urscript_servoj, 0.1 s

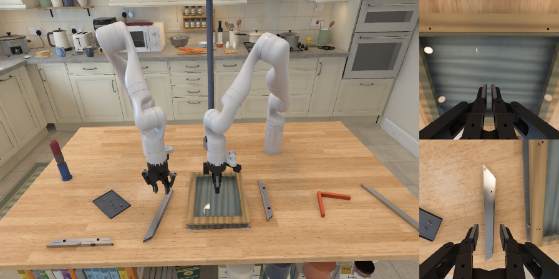R joints -1 33 -24 108 19 43 134, 464 -213 102, 0 0 -100, 20 98 0, 39. L joints 26 43 -23 95 21 46 32, 432 10 71, 0 0 -100, 100 0 0, 7. Camera 1246 -21 798, -86 1 -52, 2 100 -2
servoj([-0.0121, 0.5795, -0.4202, 1.8804, 0.3334, 0.7492, 2.3391]) # right
rq_move(140) # right
servoj([0.4609, 0.7489, -0.3956, 1.6636, 0.3733, 0.8032, 0.5514]) # left
rq_move(233) # left

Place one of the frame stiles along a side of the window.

rq_move(142) # right
servoj([0.4605, 0.7507, -0.3937, 1.6674, 0.3753, 0.7969, 0.5510]) # left
rq_move(255) # left
